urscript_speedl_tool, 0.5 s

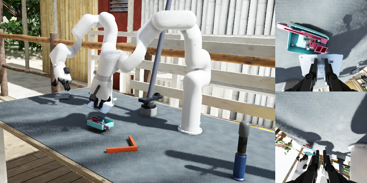R -438 384 1734, 43 70 -57, 53 31 79, 9. L -186 384 1365, -19 94 28, -93 -26 24, 17. Camera 518, 1 22 97, 100 -4 0

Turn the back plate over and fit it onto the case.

speedl(in_tool([0.080, 0.080, -0.089, 0.07, 0.41, 1.13]), a=5) # right
rq_move(228) # right
speedl(in_tool([0.021, -0.041, 0.013, 0.52, 0.28, 0.69]), a=5) # left
rq_move(255) # left
